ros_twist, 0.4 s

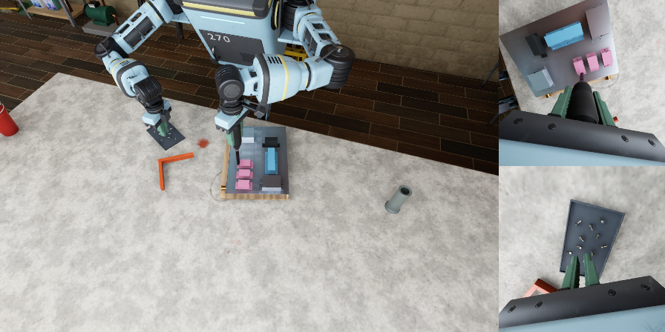R 488 -151 40, 0 -1 -100, -100 3 0, 10. L 546 188 185, 1 1 -100, 97 -23 1, 37. Base. Camera 1093 458 857, -55 -23 -81, -34 94 -3

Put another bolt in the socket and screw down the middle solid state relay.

right_twist: {linear: {x: 0.000, y: 0.000, z: 0.000}, angular: {x: 0.00, y: 0.00, z: 0.00}}
right_gripper: {position: 0.010}
left_twist: {linear: {x: 0.005, y: -0.009, z: 0.002}, angular: {x: 0.00, y: 0.00, z: 0.00}}
left_gripper: {position: 0.027}
cmd_vel: {linear: {x: 0.000, y: 0.000}, angular: {z: 0.000}}
